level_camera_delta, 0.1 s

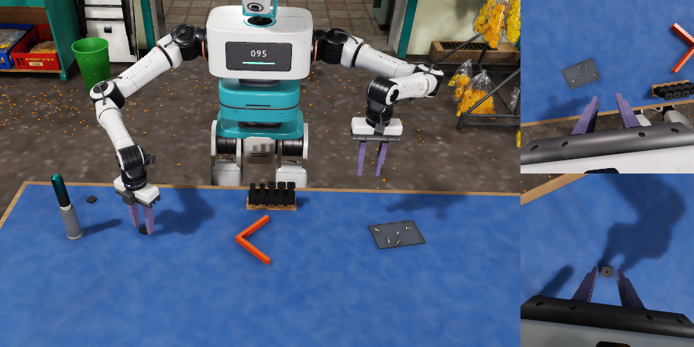R -343 1058 1032, 0 100 0, 86 0 -51, 44. L 320 880 1084, 0 100 -1, -100 0 4, 41. Base. Camera 1082, 1 64 77, 100 -1 0

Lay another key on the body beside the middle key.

R500501499500500500492 B500500500
